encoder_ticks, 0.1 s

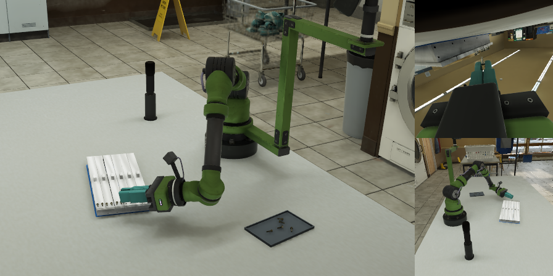R joints -49 61 3 83 -114 102 -68, 462 238 821, 72 -66 -20, 68 73 -1, 6. Camera 950 1445 1538, -47 -79 -40, -87 50 3
1489,2746,2086,2988,753,3213,1273,6

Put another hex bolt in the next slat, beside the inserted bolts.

1489,2743,2088,3003,752,3213,1284,0
